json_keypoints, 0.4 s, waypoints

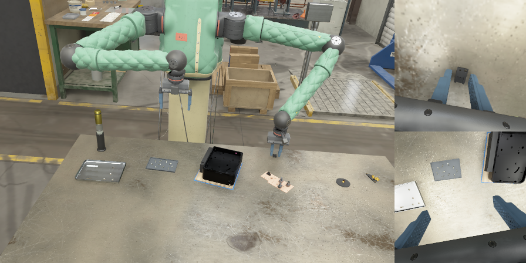R 691 -18 360, 0 0 -100, 0 100 0, 110. L 497 509 22, 0 0 -100, -8 -100 0, 30. Base. Camera 2036 102 1041, -86 -1 -51, -4 100 5
{"right": {"points": [691.6, -18.1, 480.5, 691.3, -83.1, 360.5, 690.9, 46.9, 360.5]}, "left": {"points": [497.6, 508.4, 141.7, 495.4, 483.8, 21.6, 499.4, 533.7, 21.7]}, "base": [0.0, 0.0, 0.000]}

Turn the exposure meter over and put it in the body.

{"right": {"points": [691.5, -18.1, 480.5, 691.3, -83.2, 360.6, 690.8, 46.8, 360.4]}, "left": {"points": [497.2, 507.9, 139.3, 495.2, 483.7, 19.3, 499.2, 532.6, 19.4]}, "base": [0.0, 0.2, 0.000]}
